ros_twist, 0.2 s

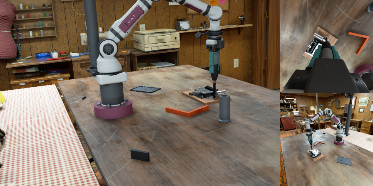R 463 -75 151, -2 3 -100, -88 -48 1, 33. Camera -315 -1402 450, 29 92 -25, 95 -32 -7

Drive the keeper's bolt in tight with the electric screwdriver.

twist: {linear: {x: -0.004, y: 0.002, z: 0.019}, angular: {x: 0.00, y: 0.00, z: 0.00}}
gripper: {position: 0.023}
